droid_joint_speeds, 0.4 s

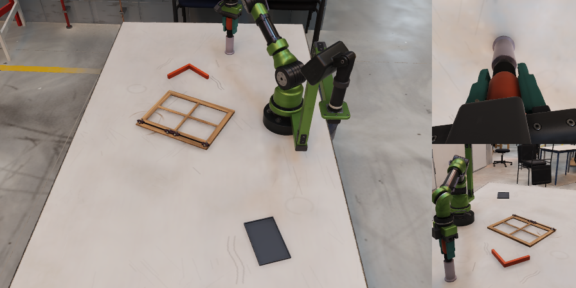R joints 54 50 -25 58 -7 90 17, 222 -509 122, 0 0 -100, -87 50 0, 38. Camera 219 1229 1043, 3 -72 -69, -100 -4 -1

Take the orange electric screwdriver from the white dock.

[0.01, -0.04, -0.02, -0.08, -0.07, 0.15, -0.05, 1.00]
